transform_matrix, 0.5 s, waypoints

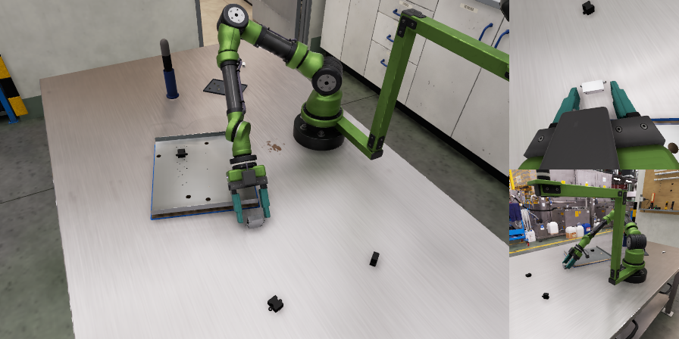R 357 238 23, 14 69 -71, 98 -19 1, 60. Camera 634 802 752, -33 -66 -67, -90 44 0
matrix: 0.130 0.981 0.141 0.357 0.693 -0.192 0.695 0.238 0.709 0.007 -0.705 0.023; gripper: 0.060

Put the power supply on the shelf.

matrix: 0.131 0.983 0.128 0.358 0.694 -0.183 0.697 0.236 0.708 -0.002 -0.706 0.022
